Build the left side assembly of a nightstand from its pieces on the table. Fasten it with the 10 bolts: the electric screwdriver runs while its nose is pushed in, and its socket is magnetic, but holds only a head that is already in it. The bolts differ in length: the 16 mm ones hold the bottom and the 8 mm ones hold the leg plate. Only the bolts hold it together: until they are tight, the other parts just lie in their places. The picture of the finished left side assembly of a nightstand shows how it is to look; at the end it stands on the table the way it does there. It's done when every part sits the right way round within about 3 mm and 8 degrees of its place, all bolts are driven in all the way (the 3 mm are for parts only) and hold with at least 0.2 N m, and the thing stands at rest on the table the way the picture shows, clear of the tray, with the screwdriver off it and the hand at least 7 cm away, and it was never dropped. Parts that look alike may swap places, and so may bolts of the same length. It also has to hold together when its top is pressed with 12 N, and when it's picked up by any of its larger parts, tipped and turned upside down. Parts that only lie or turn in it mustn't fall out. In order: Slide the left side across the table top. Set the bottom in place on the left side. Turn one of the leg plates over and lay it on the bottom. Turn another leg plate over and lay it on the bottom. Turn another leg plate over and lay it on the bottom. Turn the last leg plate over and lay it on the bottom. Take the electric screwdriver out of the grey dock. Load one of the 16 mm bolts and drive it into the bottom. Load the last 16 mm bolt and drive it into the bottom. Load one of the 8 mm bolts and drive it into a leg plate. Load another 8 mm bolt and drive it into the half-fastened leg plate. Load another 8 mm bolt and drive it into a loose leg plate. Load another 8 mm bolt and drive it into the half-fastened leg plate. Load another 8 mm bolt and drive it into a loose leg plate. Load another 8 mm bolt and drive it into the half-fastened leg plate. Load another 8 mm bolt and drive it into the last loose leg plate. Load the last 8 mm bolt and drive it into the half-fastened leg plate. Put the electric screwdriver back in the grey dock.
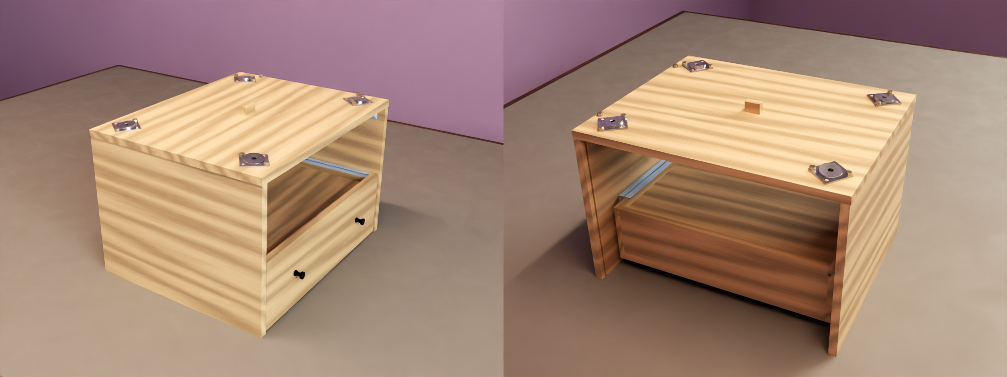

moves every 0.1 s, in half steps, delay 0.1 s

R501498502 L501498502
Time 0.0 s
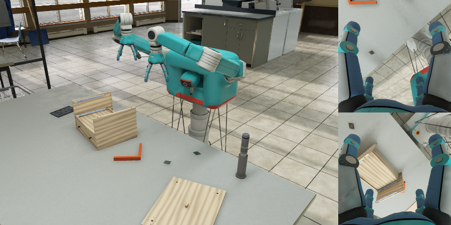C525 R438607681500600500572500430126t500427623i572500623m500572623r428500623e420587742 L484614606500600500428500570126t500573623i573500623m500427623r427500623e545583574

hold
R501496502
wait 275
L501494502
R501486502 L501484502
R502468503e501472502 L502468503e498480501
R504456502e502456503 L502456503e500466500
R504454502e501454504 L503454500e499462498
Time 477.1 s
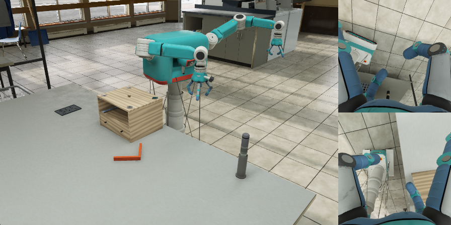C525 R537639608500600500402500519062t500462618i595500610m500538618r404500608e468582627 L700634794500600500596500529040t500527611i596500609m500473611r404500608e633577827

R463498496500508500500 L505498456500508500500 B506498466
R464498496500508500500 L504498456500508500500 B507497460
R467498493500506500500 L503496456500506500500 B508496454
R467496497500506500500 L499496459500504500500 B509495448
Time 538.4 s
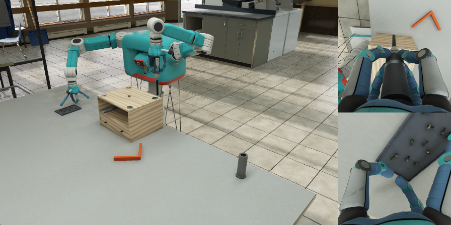C525 R340693705500600500434500575008t500489611i596500609m500511611r404500608e337611772 L484603599501600501512501401022t500516622i517500623m500480622r481500623e544577629

Li464505472m498532478r538504469
Li464505472m498532478r538504469
Li464505472m498532478r538504469
Li464505472m498532478r538504469
Li464505472m498532478r538504469
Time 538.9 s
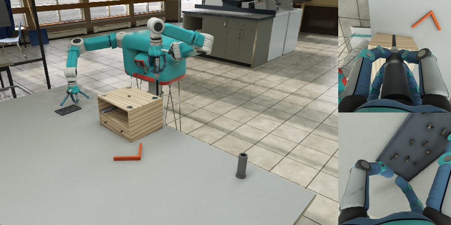C525 R340693705500600500434500575008t500489611i596500609m500511611r404500608e337611772 L484603599501600501512501401022t500516622i517500623m500480622r481500623e544577629

Li464505472m498532478r538504469
Li464505472m498532478r538504469
Li464505472m498532478r538504469
Li464505472m498532478r538504469
Li464505472m498532478r538504469
Li464505472m498532478r538504469
Li464505472m498532478r538504469
Li464505472m498532478r538504469
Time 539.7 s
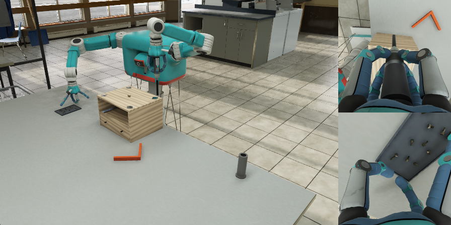C525 R340693705500600500434500575008t500489611i596500609m500511611r404500608e337611772 L484603599501600501512501401022t500516622i517500623m500480622r481500623e544577629

Li464505472m498531478r538504469
Li464505472m498531478r538504469
Li464505472m498531478r538504469
Li464505472m498531478r538504469
R500500500 Li464505472m498531478r538504469
R501506497499502498500 Li464505472m498531478r538504469
R500514493496504498500 Li464505472m498531478r538504469
